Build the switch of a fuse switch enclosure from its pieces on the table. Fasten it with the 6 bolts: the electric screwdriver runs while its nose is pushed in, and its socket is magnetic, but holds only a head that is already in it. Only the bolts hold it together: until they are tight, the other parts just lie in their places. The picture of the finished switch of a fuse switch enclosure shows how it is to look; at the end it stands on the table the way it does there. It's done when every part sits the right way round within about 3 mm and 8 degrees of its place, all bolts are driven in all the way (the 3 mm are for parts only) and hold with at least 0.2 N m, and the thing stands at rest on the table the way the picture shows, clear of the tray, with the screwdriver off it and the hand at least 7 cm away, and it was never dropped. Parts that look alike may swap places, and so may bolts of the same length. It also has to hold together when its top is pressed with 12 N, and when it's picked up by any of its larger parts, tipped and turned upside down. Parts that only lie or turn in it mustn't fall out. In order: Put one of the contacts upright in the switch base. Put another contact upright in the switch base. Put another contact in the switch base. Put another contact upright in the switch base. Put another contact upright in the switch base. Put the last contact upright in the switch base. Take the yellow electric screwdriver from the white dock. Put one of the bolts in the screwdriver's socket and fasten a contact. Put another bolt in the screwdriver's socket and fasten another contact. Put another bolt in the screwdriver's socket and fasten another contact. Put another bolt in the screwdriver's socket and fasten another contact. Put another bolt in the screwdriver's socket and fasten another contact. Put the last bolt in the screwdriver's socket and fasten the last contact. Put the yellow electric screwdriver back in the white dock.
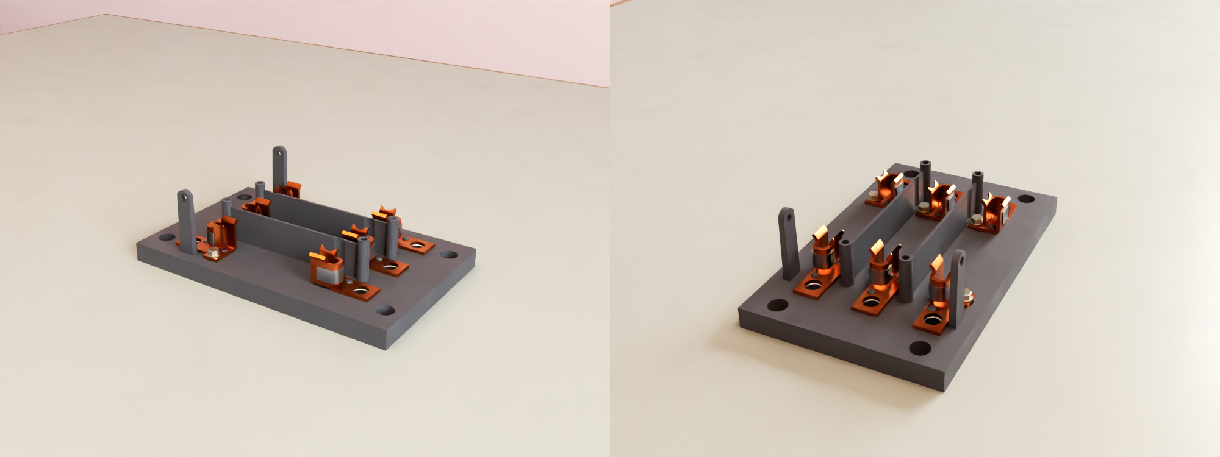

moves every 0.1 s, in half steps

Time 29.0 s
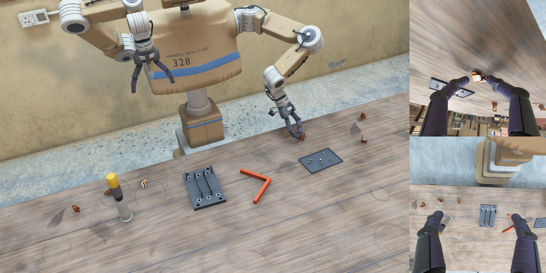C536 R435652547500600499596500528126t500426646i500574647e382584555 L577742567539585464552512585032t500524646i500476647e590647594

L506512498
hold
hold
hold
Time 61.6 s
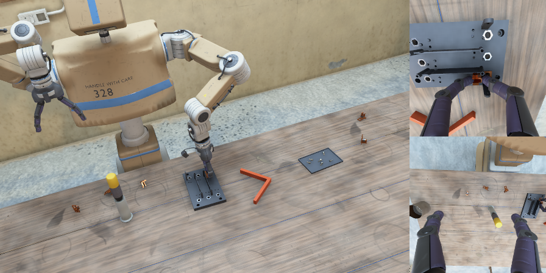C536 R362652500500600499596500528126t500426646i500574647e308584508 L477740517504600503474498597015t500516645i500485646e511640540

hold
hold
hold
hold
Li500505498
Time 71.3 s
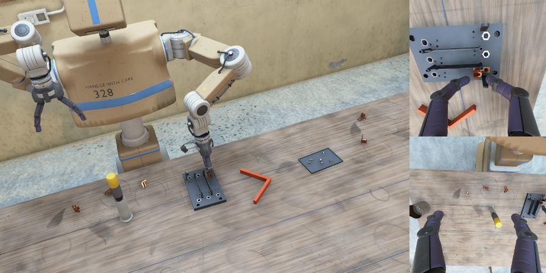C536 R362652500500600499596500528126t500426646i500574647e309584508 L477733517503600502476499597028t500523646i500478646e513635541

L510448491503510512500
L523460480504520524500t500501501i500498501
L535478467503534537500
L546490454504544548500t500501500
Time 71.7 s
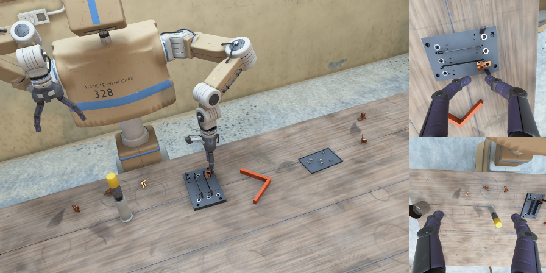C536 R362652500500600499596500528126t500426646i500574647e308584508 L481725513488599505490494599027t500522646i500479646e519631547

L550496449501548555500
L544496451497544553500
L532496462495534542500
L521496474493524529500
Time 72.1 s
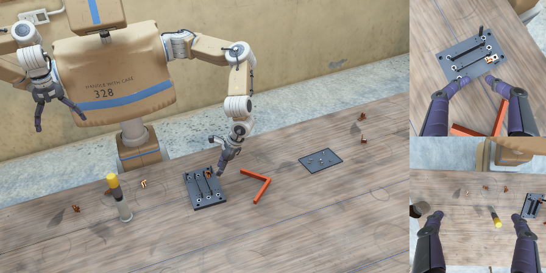C536 R362652499500600499596501528126t500426646i500574647e308584508 L489724503456589513522496597028t500522646i500478647e516635544

L511496488496512515500
hold
hold
hold
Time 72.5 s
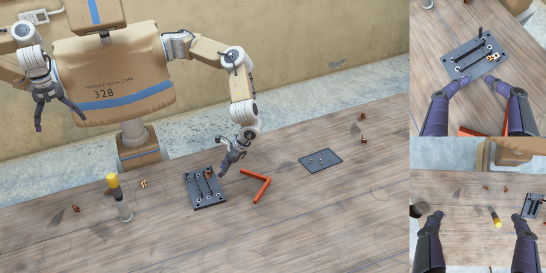C536 R362652500500600499596500528126t500426646i500574647e308584508 L491724501451586514527500596028t500522646i500478647e513636541

hold
hold
B500504500
B500511500
B500519500
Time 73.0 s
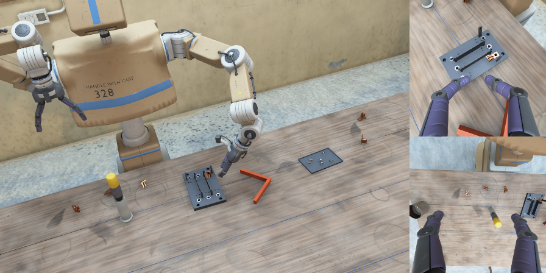C536 R363653500500600499596500528126t500426646i500574647e310584508 L492724502451586514527499596028t500522646i500478647e515636542

B500525500
B500532500
B500538500
B500545500
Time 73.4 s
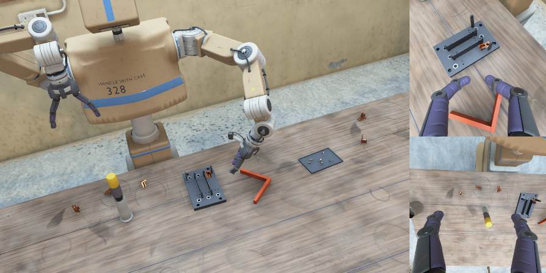C536 R376652504500600499596500528126t500426646i500574647e322584512 L505724505451586514527499596028t500522646i500478647e527636545

B500551500
B500556500
B500561499
L499498503 B500565499
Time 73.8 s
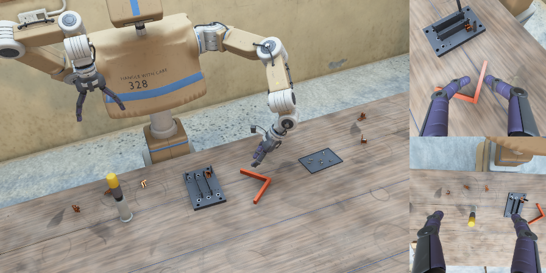C536 R394652509500600499596500528126t500426646i500574647e344584518 L523724511451586514527500596028t500522646i500478647e549636552

B500569500
B500572500
B500574500
B500576500
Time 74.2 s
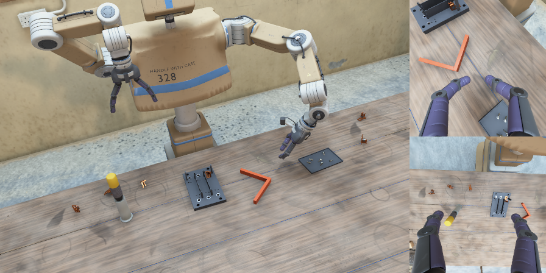C536 R426652518500600499596500528126t500426646i500574647e372584527 L554724520451586514527500596028t500522646i500478647e577636560

B500576500
B500576500
B500576500
B500575500
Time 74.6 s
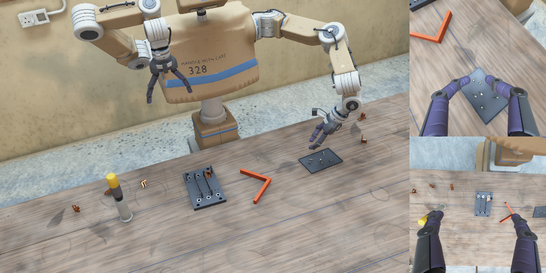C536 R452652526500600499596500528126t500426646i500574647e402584536 L581724528451586514527500596028t500522646i500478647e607636569

B500572499
B500570499
B500567500
B500563500
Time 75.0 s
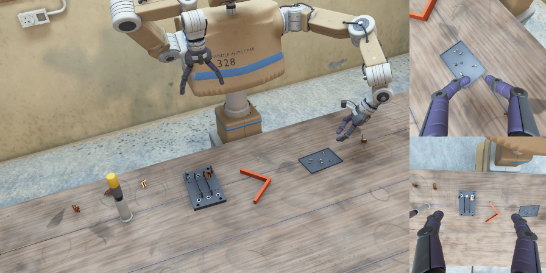C536 R484652536500600499596501528126t500426646i500574647e430584544 L613724537451586514528500596028t500522646i500478647e635636577

B500559500
B500554500
B500548500
B500542500
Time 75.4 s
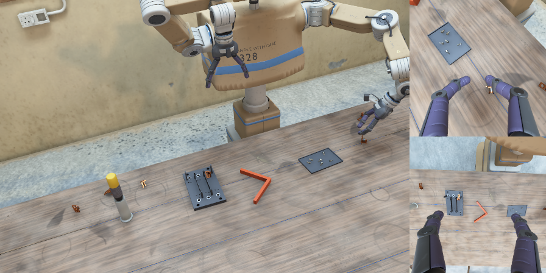C536 R504652541500600499596501528126t500426646i500574647e452584550 L633724543451586514528500596028t500522646i500478647e657636583

B500536500
B500529500
B500522500
B500515500
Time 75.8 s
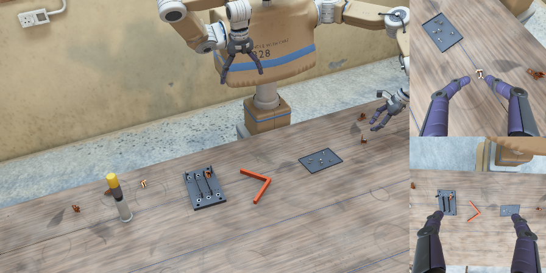C536 R519652546500600499596501528126t500426646i500574647e464584554 L647724547451586514528500596028t500522646i500478647e669636587

B500508500
hold
hold
hold
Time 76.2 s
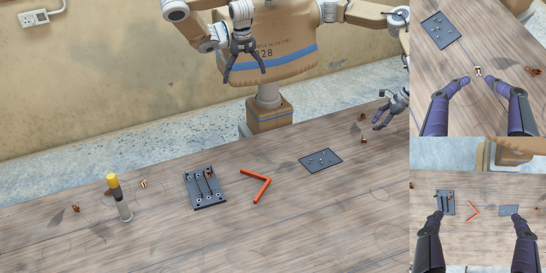C536 R520652546500600499596500528126t500426646i500574647e466584555 L648724547451586514528500596028t500522646i500478647e671636587

hold
hold
hold
hold
hold
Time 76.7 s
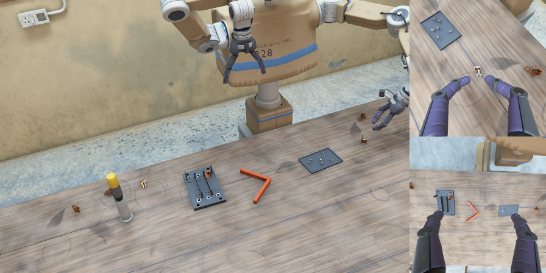C536 R520652546500600499596500528126t500426646i500574647e466584555 L649724547451586514528500596028t500522646i500478647e671636587

hold
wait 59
L499506503
L501520502
L498538504
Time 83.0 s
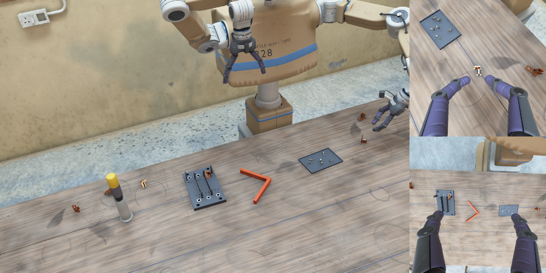C536 R520652546500600499596500528126t500426646i500574647e466584555 L649726547451586514528500596028t500522646i500478647e671637587

L494552506
L490554507
L487546506
L486532505
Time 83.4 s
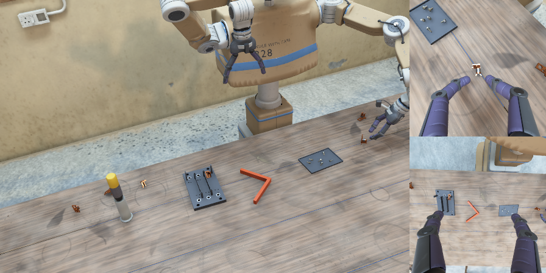C536 R520652546500600499596500528126t500426646i500574647e466584555 L648736548451586515528499596028t500522646i500478647e668645585

L489518505
L493508504
hold
hold
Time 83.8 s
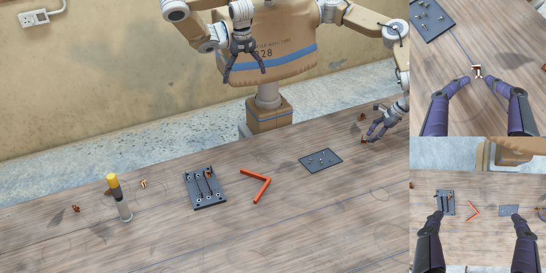C536 R520652546500600499596500528126t500426646i500574647e466584554 L646740548451586514528500596028t500522646i500478647e668647585

L498496504
hold
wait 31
L498500504
L494504506
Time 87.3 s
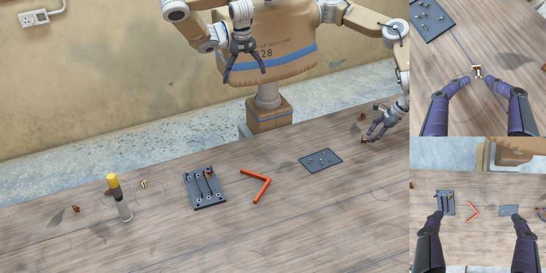C536 R520652546500600499596500528126t500426646i500574647e466584555 L646740548451586514528500596028t500522646i500478647e668647585

L490512507
L486520507
L484520506
L489514505
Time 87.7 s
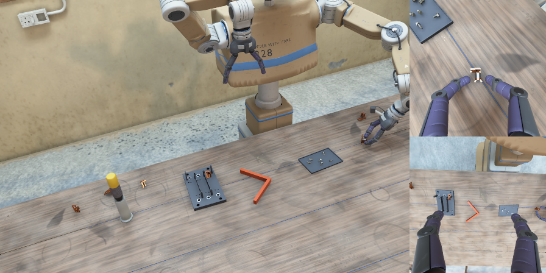C536 R520652546500600499596500528126t500426646i500574647e466584555 L644744549451586515528499596028t500522646i500478647e667650585

L493506504
hold
L498498504
Lt500498500i500503500
Lt500495500i500505500
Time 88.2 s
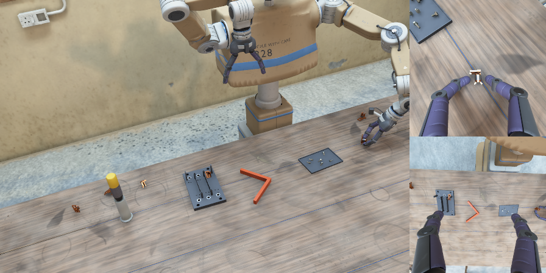C536 R520652546500600499596500528126t500426646i500574647e466584555 L643745549451586514528500596028t500522646i500478647e667651586

hold
Lt500495500i500506500
Lt500495500i500506500
Lt500495500i500506500
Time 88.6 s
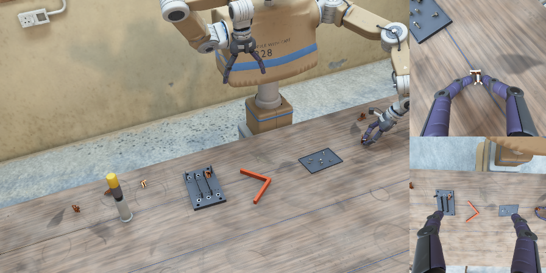C536 R520652546500600499596500528126t500426646i500574647e466584554 L643745549451586514528500596016t500515646i500483647e667651586

Lt500495500i500506499
Lt500495500i500507499
Lt500499499i500504498
Lt500496498i500508497
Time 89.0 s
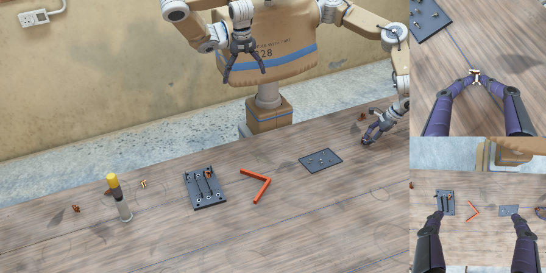C536 R520652546500600499596500528126t500426646i500574647e466584554 L643745549451586514528500596010t500512647i500485647e667650586

hold
Lt500495498
hold
hold
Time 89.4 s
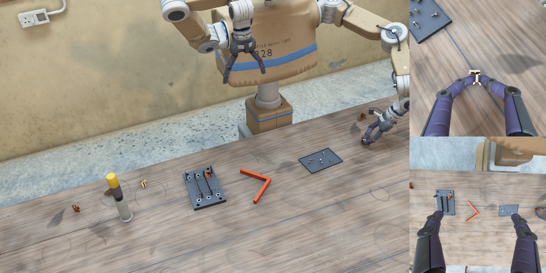C536 R520652546500600499596500528126t500426646i500574647e466584554 L643745549451586514528500596009t500512646i500486647e667651586

hold
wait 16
L499494503
L499488503
L499478503497502499500
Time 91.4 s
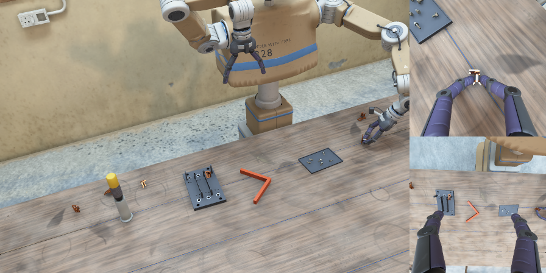C536 R520652546500600499596500528126t500426646i500574647e466584554 L643745549451586514528500596009t500512646i500486647e668650586

L498464504
L496456505493504497500
L498450504484508494500
L498450504472516487500
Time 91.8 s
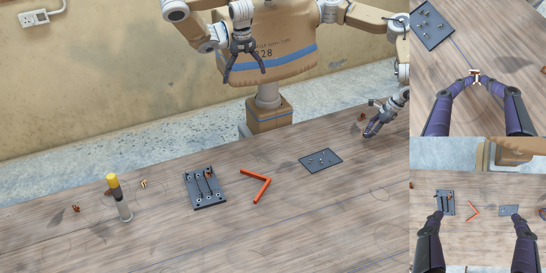C536 R520652546500600499596500528126t500426646i500574647e466584554 L643736549455589509532507594009t500512646i500486647e674644590

L495450503457524479500e551452555
L492454503445532472500
L492458503442536467500
L494468502443538461500
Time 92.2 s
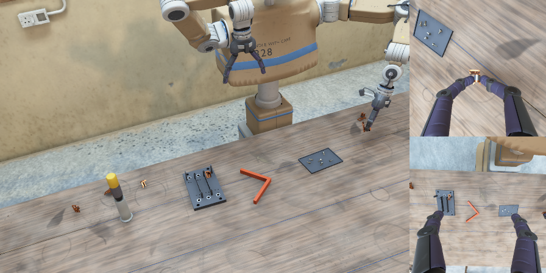C536 R520652546500600499596500528126t500426646i500574647e466584554 L643727549474595481557531577009t500512646i500486647e684635603

L494484502447540456500
L497502502449540450500
L497520502453536445500e493522486
L496532501458532444500
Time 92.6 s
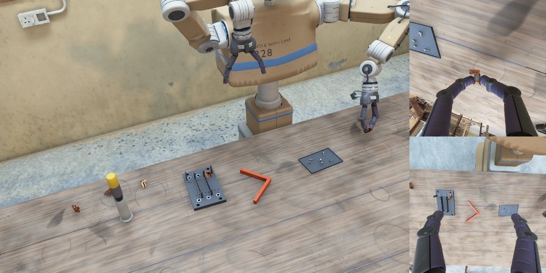C536 R520653546500600499596500528126t500426646i500574647e466584554 L643729548499588452585526546009t500512646i500487647e686637606

L497538502465528451500
L498538501473520460500e492566498
L501542504483514471500e495568511
L501536504490508482500e497556517
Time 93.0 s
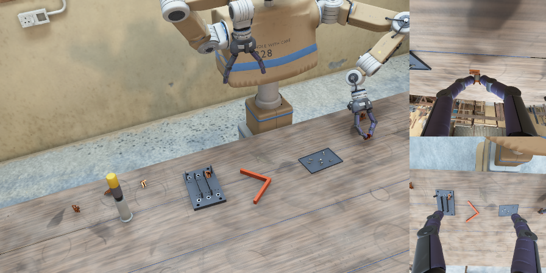C536 R520652546500600499596500528126t500426646i500574647e466584555 L643737548512578438595509530009t500512646i500487647e684649604

L502528503496502491500
L501516502498500497500e498524511
hold
L498500501
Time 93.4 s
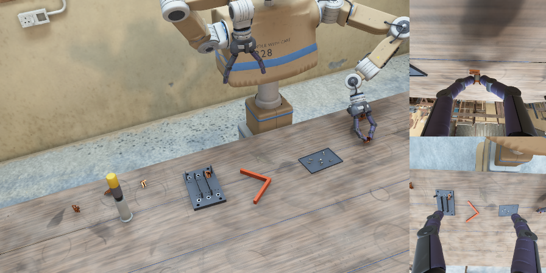C536 R520652546500600499596500528126t500426646i500574647e466584554 L644740548514577437595507530009t500512646i500487647e684654607

hold
hold
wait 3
L499498503499500498500
hold
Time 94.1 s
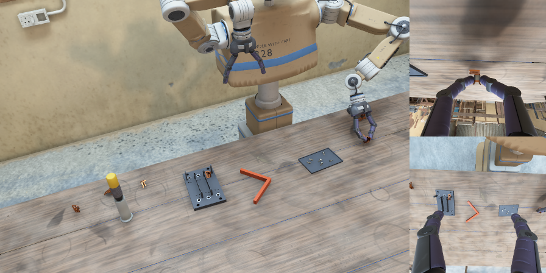C536 R520652546500600499596500528126t500426646i500574647e466584554 L644740548514576437595507530009t500512646i500487647e684654607

hold
hold
Lt500495498
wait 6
L498500501
L498502501
